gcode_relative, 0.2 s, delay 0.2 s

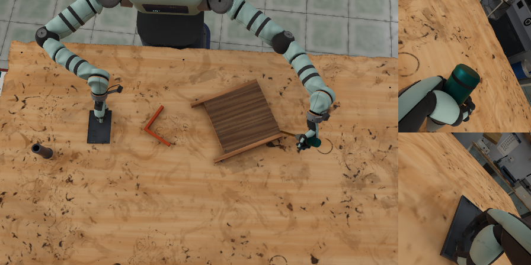R 606 -244 8, 0 0 -100, 98 -22 0, 2, tips 14 29 91, 15 51 92, 5 37 62. L 735 552 150, 68 -70 -19, -39 -58 72, 0, tips 13 -41 101, 20 -40 102, 4 -31 96. Base. Camera 1035 175 1466, -25 -1 -97, -5 100 1

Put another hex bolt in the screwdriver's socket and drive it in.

T1 G91 G1 X0.1 Y0.6 Z-1.4 A0.0 B0.0 C0.0 S0.0
T1 M100 (thumb) -0.1 4.7 0.4
T1 M100 (index) 0.1 -4.4 0.1
T2 G91 G1 X-0.7 Y-1.4 Z-2.4
